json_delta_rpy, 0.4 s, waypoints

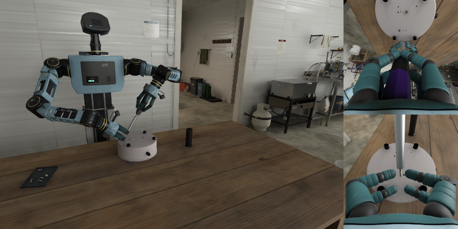R 462 77 891, -16 81 -57, 98 19 0, 14, tips 19 -16 109, 19 15 109, -19 14 109, -19 -15 109. L 445 160 1027, 3 -59 -81, 99 13 -6, 0, tips 20 7 128, 19 -8 129, -19 -8 129, -19 9 129. Base. Camera 1443 -146 1320, -86 42 -30, 43 90 2

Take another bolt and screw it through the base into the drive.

{"right": {"position": {"x": 3.2, "y": -19.8, "z": 14.2}, "rotation": {"roll": -0.8, "pitch": 1.5, "yaw": -0.8}, "grip": 0.12, "thumb": {"thumb_x": 0.0, "thumb_y": 0.3, "thumb_z": 0.0}, "index": {"index_x": 0.0, "index_y": 0.5, "index_z": -0.2}, "middle": {"middle_x": 0.0, "middle_y": 0.6, "middle_z": -0.2}, "ring": {"ring_x": 0.0, "ring_y": -0.5, "ring_z": -0.2}}, "left": {"position": {"x": 1.0, "y": -3.5, "z": 13.4}, "rotation": {"roll": 5.8, "pitch": 6.1, "yaw": 10.0}, "thumb": {"thumb_x": -1.4, "thumb_y": -10.8, "thumb_z": -5.0}, "index": {"index_x": 0.0, "index_y": 21.7, "index_z": -12.8}, "middle": {"middle_x": 0.0, "middle_y": 20.5, "middle_z": -11.8}, "ring": {"ring_x": 0.0, "ring_y": -21.6, "ring_z": -12.0}}, "base": {"forward": -0.1, "left": 0.0, "turn_left": 0.0}}
